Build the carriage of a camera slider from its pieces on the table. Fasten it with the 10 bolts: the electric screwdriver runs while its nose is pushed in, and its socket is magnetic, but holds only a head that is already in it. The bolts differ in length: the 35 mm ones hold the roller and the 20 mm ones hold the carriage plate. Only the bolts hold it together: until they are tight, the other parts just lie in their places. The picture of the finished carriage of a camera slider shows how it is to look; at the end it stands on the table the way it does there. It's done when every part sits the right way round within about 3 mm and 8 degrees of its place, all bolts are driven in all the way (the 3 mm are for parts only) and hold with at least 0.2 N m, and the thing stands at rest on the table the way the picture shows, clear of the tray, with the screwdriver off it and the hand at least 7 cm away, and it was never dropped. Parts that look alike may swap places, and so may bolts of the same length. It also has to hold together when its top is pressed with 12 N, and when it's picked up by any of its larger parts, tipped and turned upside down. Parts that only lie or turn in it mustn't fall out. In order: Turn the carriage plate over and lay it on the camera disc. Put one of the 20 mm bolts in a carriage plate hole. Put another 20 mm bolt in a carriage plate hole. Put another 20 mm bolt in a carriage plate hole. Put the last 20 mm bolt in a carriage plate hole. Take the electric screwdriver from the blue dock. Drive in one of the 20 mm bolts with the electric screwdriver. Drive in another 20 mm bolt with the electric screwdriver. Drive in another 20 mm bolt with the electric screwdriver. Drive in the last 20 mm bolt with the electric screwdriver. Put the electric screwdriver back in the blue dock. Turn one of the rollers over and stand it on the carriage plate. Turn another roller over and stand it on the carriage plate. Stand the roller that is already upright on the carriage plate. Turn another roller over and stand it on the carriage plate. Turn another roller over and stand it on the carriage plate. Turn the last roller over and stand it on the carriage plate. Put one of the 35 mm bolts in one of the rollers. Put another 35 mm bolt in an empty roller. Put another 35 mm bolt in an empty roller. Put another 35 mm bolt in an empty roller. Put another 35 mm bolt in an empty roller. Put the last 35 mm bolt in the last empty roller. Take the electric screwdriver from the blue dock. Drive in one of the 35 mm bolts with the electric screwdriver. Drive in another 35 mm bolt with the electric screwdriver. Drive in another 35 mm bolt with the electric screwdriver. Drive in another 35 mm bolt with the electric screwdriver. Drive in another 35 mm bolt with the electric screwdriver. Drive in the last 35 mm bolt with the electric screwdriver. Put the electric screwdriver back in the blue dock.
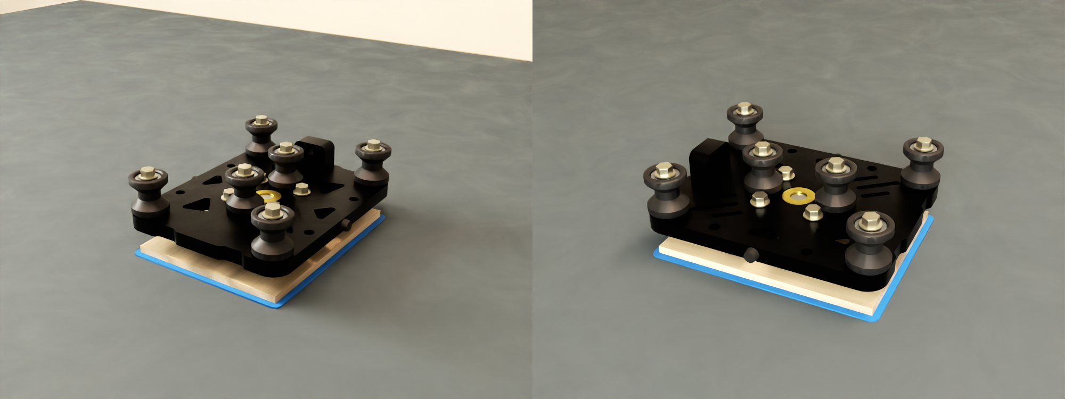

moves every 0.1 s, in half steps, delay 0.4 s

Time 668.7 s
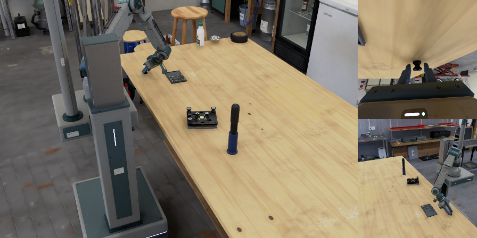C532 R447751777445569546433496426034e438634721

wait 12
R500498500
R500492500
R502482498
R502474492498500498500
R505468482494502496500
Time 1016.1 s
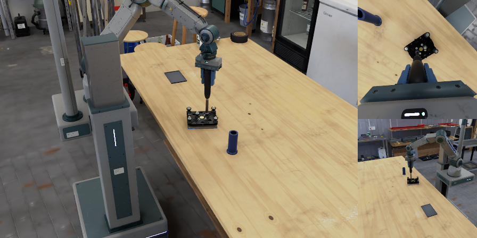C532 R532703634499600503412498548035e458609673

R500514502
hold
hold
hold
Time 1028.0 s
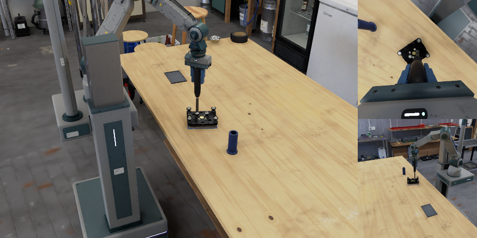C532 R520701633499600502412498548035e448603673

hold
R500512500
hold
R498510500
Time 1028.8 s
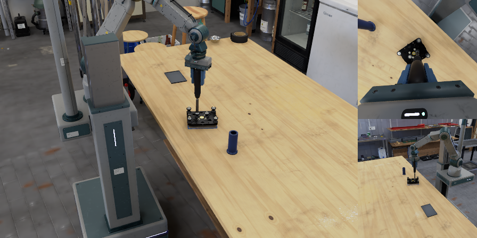C532 R520702633499600503412497548035e449603673

hold
hold
hold
hold
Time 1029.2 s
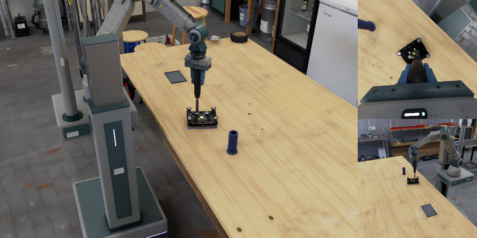C532 R520702633499600503412498548035e449603673

hold
Re507508516
hold
hold
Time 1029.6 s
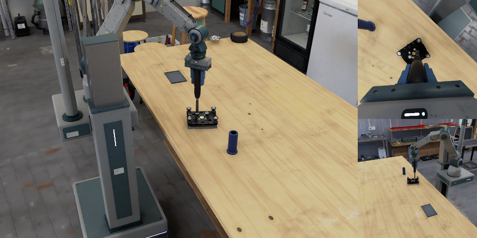C532 R520702633499600503412498548035e449603673

hold
hold
hold
R500510500
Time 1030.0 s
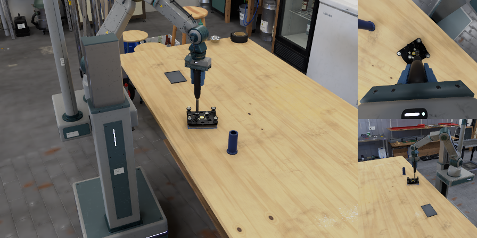C532 R520703633499600503412498548035e450604674

hold
R500512500
hold
hold
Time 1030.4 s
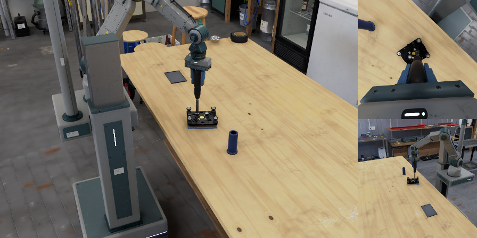C532 R520703633499600503412498548035e450604674

R500512502
hold
R500512500
R500512500
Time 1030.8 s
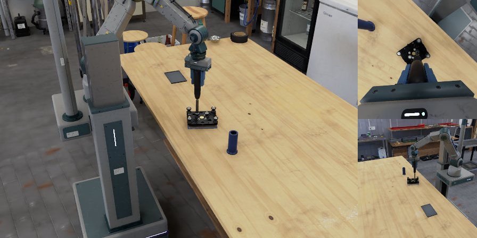C532 R520703633499600503412498548035e450604674

hold
hold
R500512500
hold
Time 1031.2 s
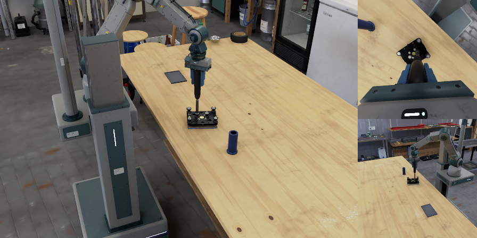C532 R520703633499600503412498548035e450604675

R500514500
hold
hold
hold
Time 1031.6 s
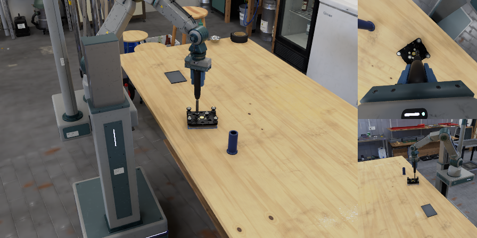C532 R520703633499600503412498548035e450604674

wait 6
R500512500
R500506500
R500498500
R498488500
R498478502
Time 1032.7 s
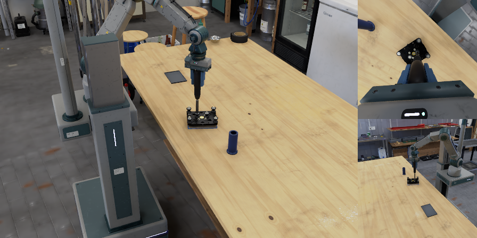C532 R520703633499600503412498548035e450604674

R496472504
R491470511
R481480523
R470488536
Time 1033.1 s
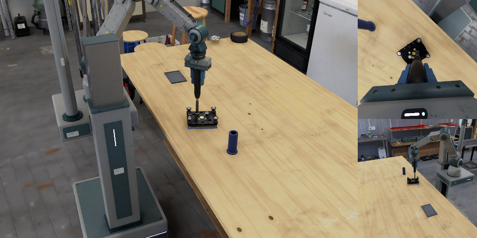C532 R520702633499600503412498548035e449604674

R462496544
R464500542
R474504531
R485504517
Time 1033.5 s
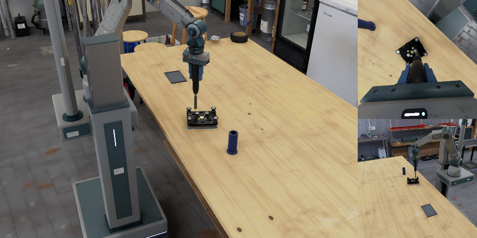C532 R517697637499600503412498548035e445601674

hold
hold
R500498500
hold
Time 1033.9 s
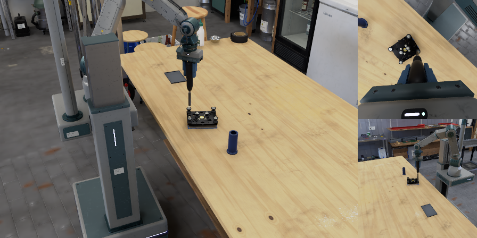C532 R511698644499600503412498548035e437598676

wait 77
R500502502
R498506502
R498510502
R500510500
R500512500
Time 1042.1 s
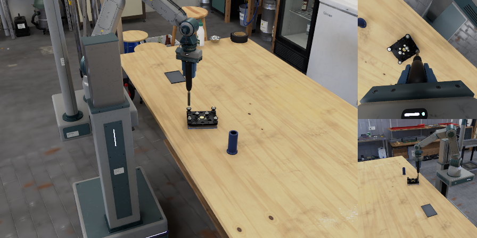C532 R511698645499600503412498548035e436598676

R498518500
R498522502
R500520500
R500516502
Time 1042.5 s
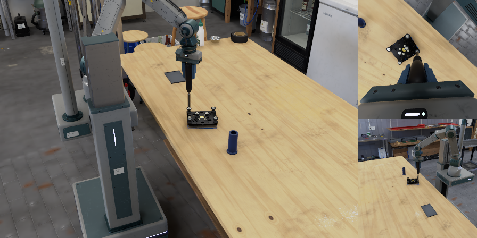C532 R511700645499600502412498548035e437598676

hold
R498514502
hold
R500512500
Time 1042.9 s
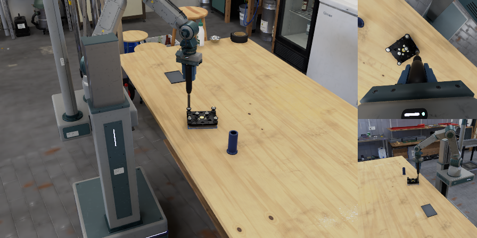C532 R511702645499600503412498548035e438599677

hold
hold
hold
hold
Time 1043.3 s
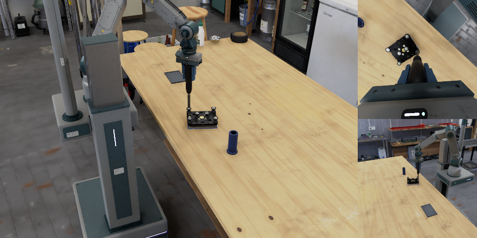C532 R511702645499600503412498548035e438599677

R500512500
hold
hold
hold
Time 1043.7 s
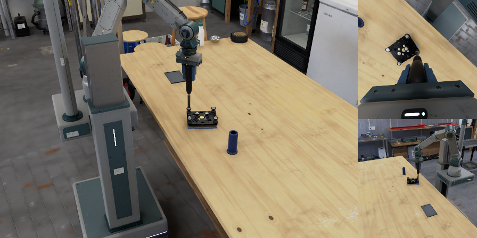C532 R511702645499600503412498548035e439599677

hold
hold
hold
Re505508514
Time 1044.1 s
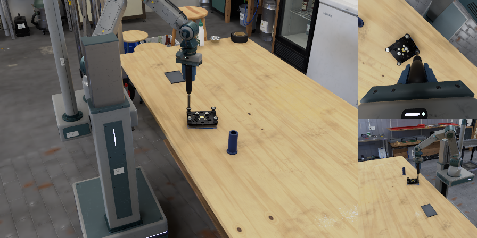C532 R511702645499600503412497548035e439599677

hold
hold
hold
hold
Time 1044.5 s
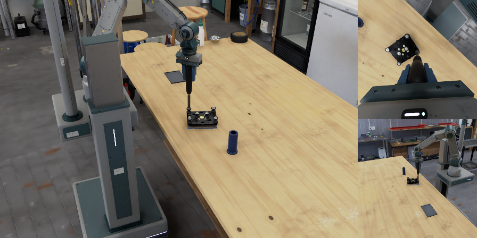C532 R511703645499600503412497548035e439599677

R498510500
hold
R500512500
hold
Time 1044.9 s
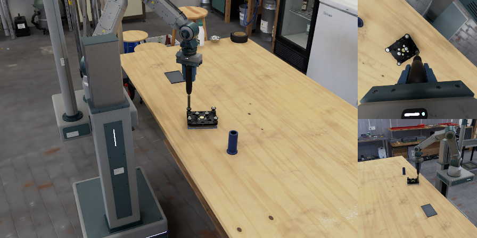C532 R511703645499600503412497548035e439600679

hold
hold
hold
R498512500
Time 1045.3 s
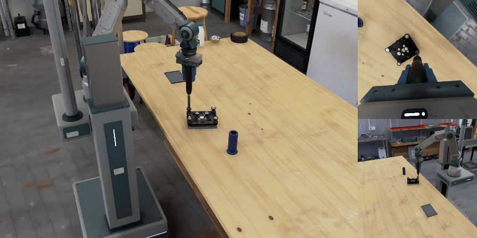C532 R511703645499600503412497548035e439600678

hold
hold
R500512500
hold
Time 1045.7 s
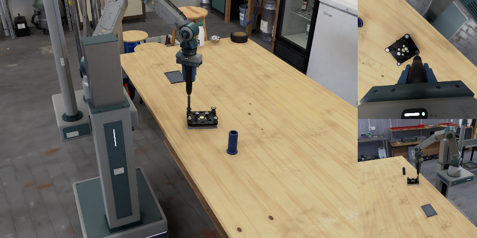C532 R511703645499600503412497548035e439600679

hold
hold
R500512500
hold
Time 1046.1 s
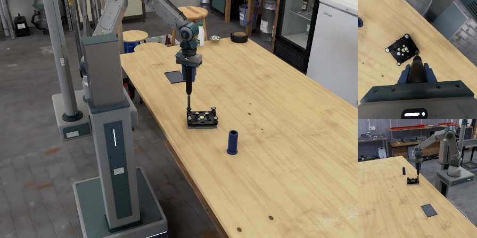C532 R511703645499600503412498548035e439600679

hold
hold
hold
hold
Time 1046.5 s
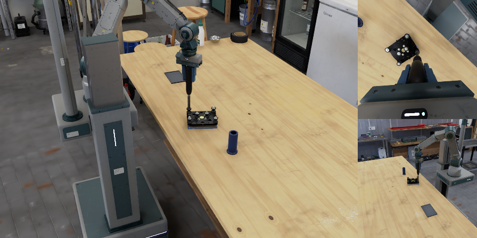C532 R511703645499600503412498548035e439600679

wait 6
R498506500
R498498500
R500488500
R500480498
R500472496
R499470486
R500480466
R501490446
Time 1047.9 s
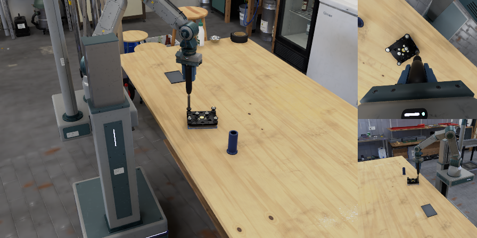C532 R511702645499600503412498548035e438600678

R502494434
R502496432
R500500434
R501504442
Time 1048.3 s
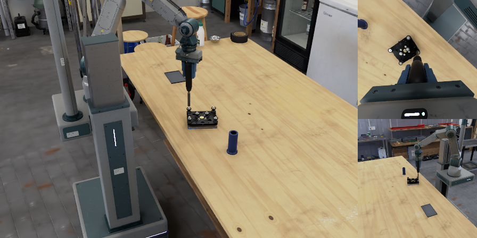C532 R511698641499600503412498548035e437598676

R500504460
R501504478
hold
hold
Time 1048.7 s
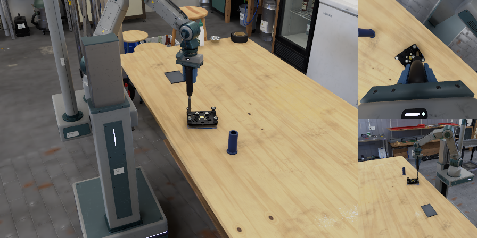C532 R511697629499600503412498548035e442599672

hold
hold
hold
hold
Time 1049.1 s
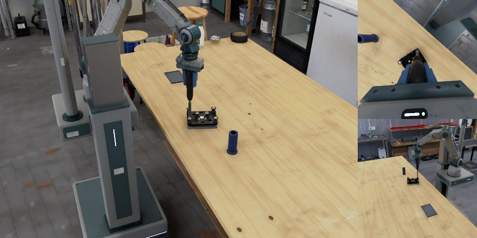C532 R511698622499600503412498548035e445600670

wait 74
R498498500
R496502500
R496506500
R498508500
R500510500
R500514500
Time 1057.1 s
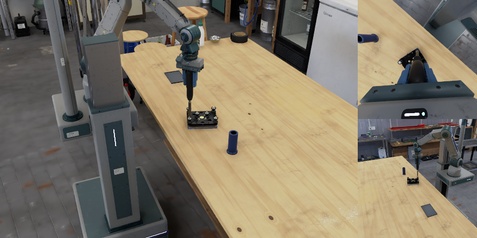C532 R511698622499600503412498548035e445600670

R500518500
R498520500
R498524500
hold
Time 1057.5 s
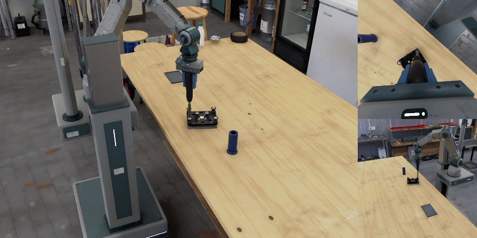C532 R511700622499600503412498548035e445600670

hold
R498516502
R498514502
R500512500
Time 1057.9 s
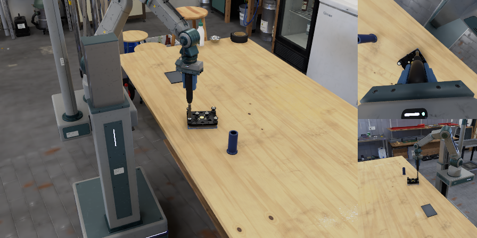C532 R511702622500600503412498548035e446601670

hold
hold
hold
hold
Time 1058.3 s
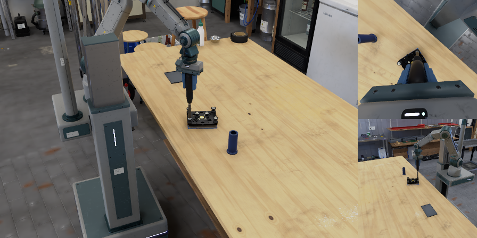C532 R511702622500600503412498548035e446601670

hold
R500512500
hold
hold
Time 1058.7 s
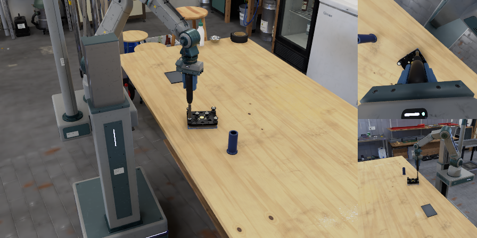C532 R511702622499600503412498548035e447601670

hold
hold
hold
Re507508510
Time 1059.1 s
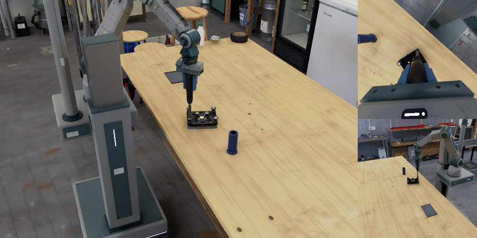C532 R511702622499600503412498548035e447601670

hold
hold
hold
hold
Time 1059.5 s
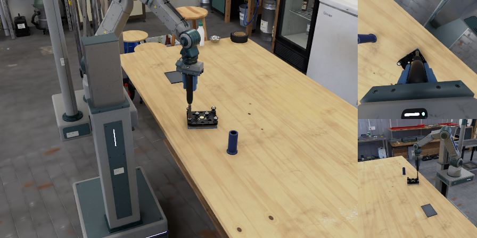C532 R511703622499600503412498548035e447601670

R500510500
hold
R500512500
hold
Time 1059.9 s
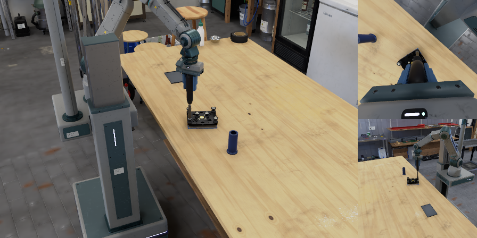C532 R511703622499600503412498548035e447602671

hold
hold
R498512500
hold
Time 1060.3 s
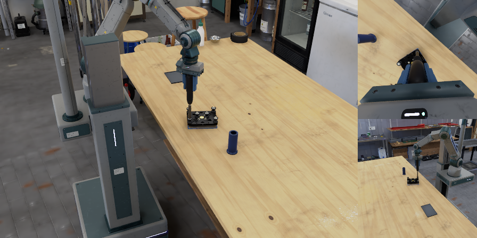C532 R511703622499600503412498548035e448602671

hold
hold
R500512500
hold
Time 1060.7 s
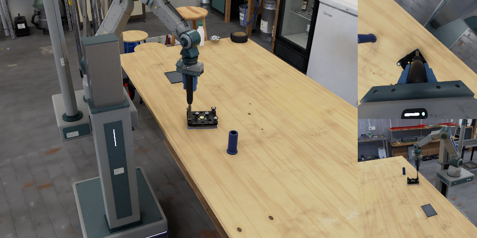C532 R511703622499600503412498548035e448602671

hold
hold
hold
hold
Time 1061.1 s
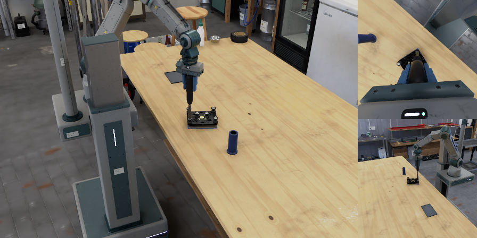C532 R511703622499600503412498548035e448602671

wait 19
R500508500
R500504502
R500494500
R500482500
R506472492500504500500
R517460481500506500500
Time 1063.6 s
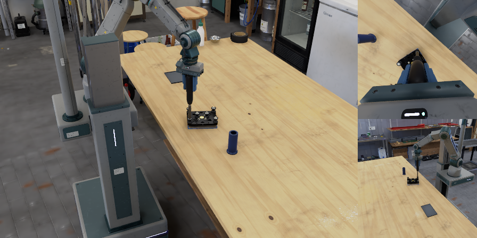C532 R511703622499600503412498548035e448602671

R532456466500510500500
R545456451500516500500
R557460441500520500500
R564462432500522500500
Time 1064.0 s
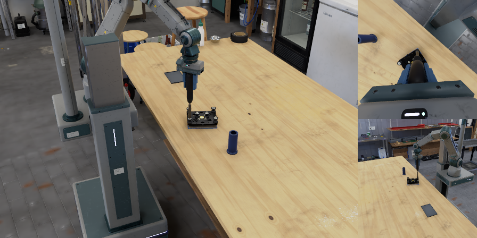C532 R511700621499600503413498549035e447601671

R568468428500522500500
R570472428500522498500
R570478428498524498500
R568480426498524498500
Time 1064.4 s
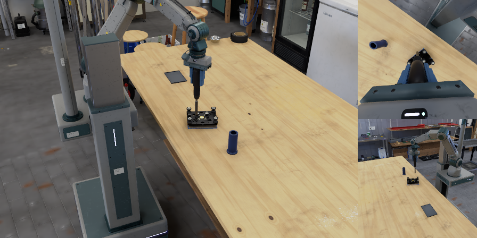C532 R520691612499600503418497558035e454605668

R570486424500524500500
R572490424500524498500
R566502430500522498500
R557508441500518498500
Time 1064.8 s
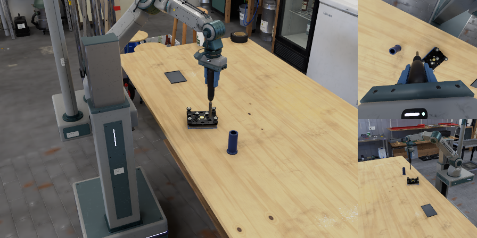C532 R534685597499600503429497570035e469615658

R542518456500514500500
R528526470500510500500
R515532485
R506534496
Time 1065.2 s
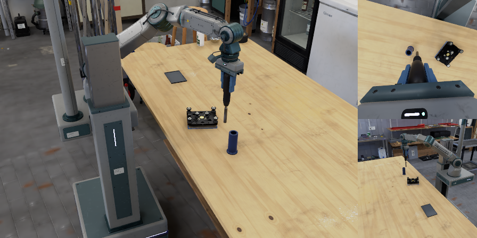C532 R548684581500600503442497582035e481628641

R500540500
R500546502
R498552500
R498558500
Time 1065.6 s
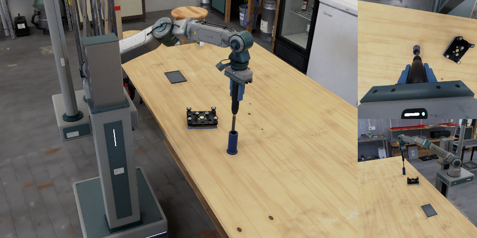C532 R555689574500600503448497586035e485638631

R498560502
R500558500
R500544500
R500532500
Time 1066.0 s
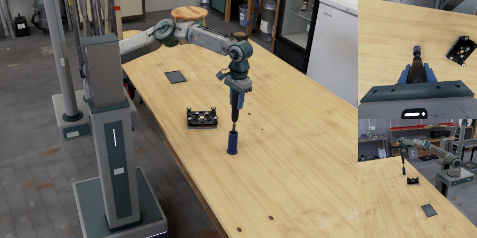C532 R555698574500600503448497586035e487640633

R498518500
R498510500
hold
R500500502500500500500
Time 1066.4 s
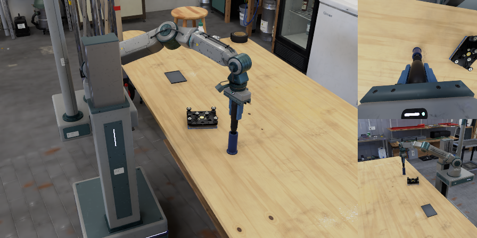C532 R555711574500600503448497586035e489643634

hold
hold
hold
hold
